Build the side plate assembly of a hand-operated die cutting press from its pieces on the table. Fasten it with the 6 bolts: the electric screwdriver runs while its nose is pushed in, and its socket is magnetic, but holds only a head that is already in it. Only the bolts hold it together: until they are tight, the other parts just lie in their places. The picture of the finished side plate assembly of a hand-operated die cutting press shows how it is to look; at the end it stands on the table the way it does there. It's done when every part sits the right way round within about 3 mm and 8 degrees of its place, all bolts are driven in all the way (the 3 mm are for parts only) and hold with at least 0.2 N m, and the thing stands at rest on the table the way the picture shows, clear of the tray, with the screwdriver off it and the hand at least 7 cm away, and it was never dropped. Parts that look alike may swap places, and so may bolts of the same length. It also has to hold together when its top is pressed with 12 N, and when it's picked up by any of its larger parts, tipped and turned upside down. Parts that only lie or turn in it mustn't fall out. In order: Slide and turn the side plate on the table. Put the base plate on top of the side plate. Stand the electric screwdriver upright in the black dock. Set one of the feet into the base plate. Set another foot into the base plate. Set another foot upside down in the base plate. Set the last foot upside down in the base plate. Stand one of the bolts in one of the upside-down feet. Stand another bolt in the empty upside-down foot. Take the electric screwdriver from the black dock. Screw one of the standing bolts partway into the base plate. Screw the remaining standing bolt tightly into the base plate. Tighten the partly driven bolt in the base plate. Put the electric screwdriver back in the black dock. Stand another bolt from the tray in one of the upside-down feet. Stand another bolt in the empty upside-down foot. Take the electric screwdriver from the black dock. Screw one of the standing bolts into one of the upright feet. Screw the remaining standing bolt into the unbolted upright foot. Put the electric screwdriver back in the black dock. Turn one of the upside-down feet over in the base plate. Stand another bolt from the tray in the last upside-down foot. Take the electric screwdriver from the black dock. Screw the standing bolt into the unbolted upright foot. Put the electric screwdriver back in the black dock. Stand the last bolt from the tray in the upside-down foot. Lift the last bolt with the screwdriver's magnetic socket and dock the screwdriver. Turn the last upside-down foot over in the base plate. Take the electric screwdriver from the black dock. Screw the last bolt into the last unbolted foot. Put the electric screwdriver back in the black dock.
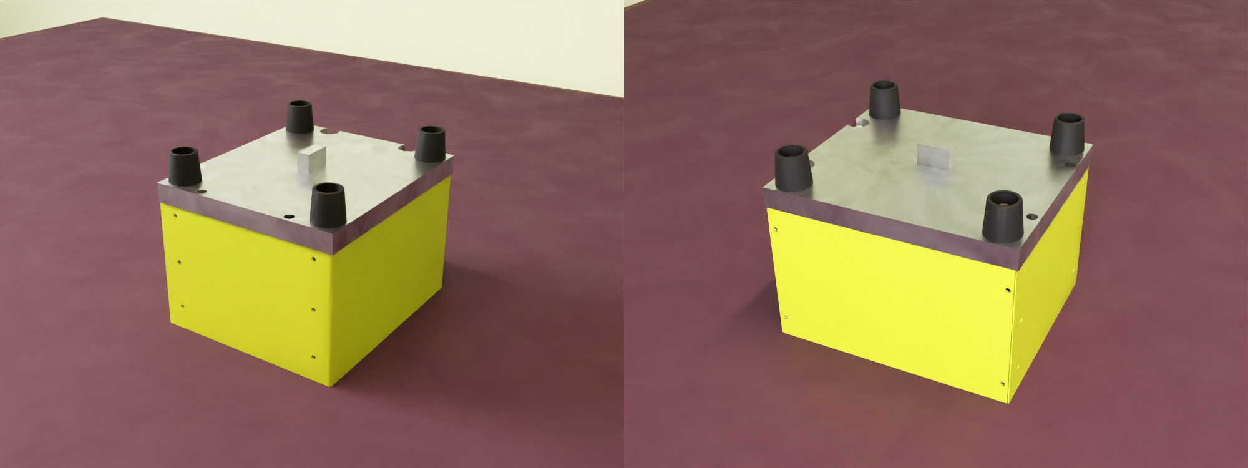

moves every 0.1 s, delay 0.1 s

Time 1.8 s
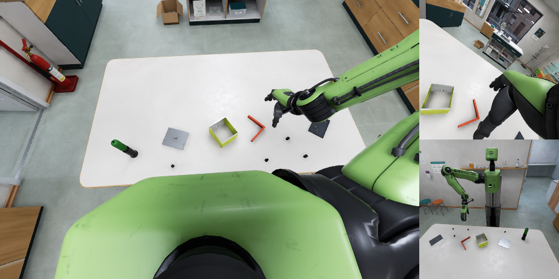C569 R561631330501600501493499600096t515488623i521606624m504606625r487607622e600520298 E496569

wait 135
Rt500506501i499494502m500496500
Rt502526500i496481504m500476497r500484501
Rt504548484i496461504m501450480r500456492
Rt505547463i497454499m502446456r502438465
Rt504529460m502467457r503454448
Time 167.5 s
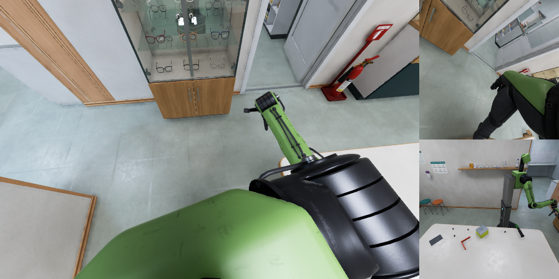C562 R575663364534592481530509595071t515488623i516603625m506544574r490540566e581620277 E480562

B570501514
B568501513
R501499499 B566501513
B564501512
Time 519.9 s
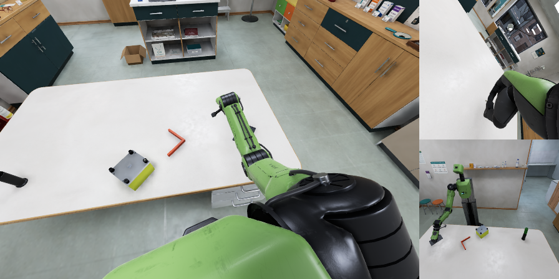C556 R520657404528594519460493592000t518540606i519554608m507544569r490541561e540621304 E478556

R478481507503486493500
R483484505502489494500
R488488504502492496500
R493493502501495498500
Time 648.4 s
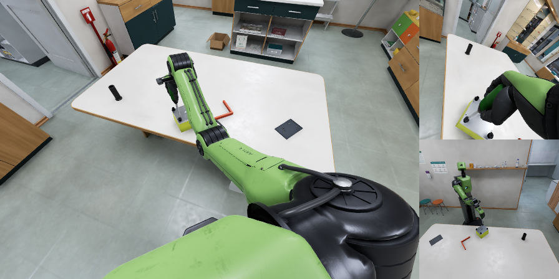C556 R459622394499600500449500586028t515524624i524566625m506567626r490543556e503601314 E478556

R501495504
hold
hold
R500498499
hold
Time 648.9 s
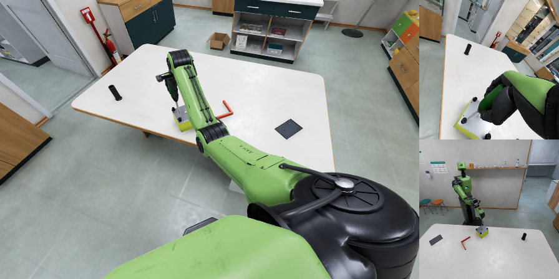C556 R459620395500600500449500586028t515524624i524566625m506567626r490543556e503600315 E478556

hold
hold
hold
Rt504532488
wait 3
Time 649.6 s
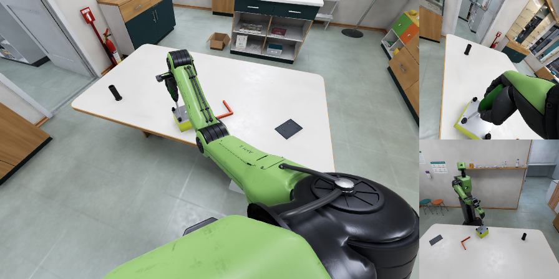C556 R459620395500600500449500586028t516524624i524566625m506567626r490543556e503600315 E478556

hold
hold
hold
hold
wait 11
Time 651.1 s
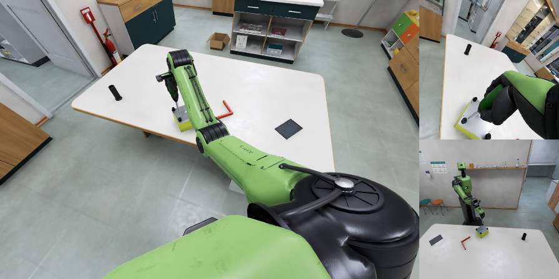C556 R459620395500600500449500586028t516524624i524566625m506567626r490543556e503600315 E478556

hold
hold
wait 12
R501498500501501500500
R505497502501502501500
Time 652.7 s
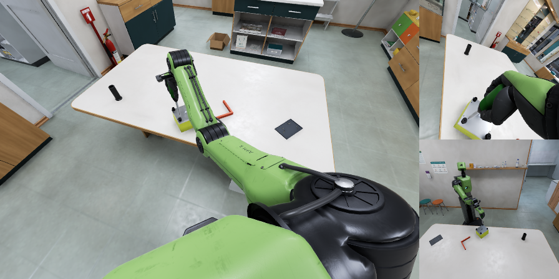C556 R459620395500600500449500586028t516524624i524566625m506567626r490543556e503600315 E478556

R511496504500504500500
R522494508500507500500
R531492512500510500500
R538491515500512500500
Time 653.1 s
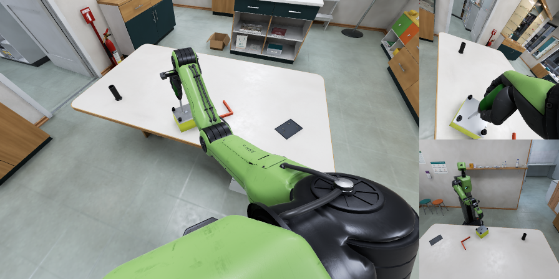C556 R466619398499600501456499590028t516524624i524566625m506567626r490543556e506600316 E478556

R541489516500513500500
R541488515500512500500
R537488512500511500500
R527490509500508500500
